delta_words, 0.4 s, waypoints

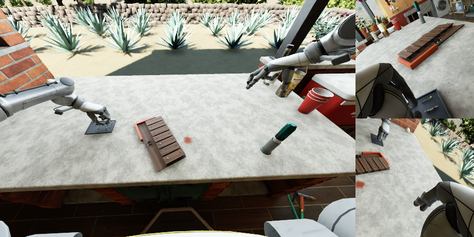R 357 268 420, 0 100 0, -79 0 61, 104, tips 9 -10 133, 26 112 135, 7 112 136, -11 43 71. L -426 523 460, 16 98 -13, -98 14 -17, 0, tips 18 -39 123, 19 -64 124, 7 -47 80, -11 -44 71. Base. Camera 549, 0 72 69, 100 0 0

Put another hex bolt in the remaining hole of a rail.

R right 0 close 1t500500501i500500500m500500500r500501498 L right 3 down 7 near 10 tipaway 0 open 1t500501500i500500500m500500500r500500499 B500500500
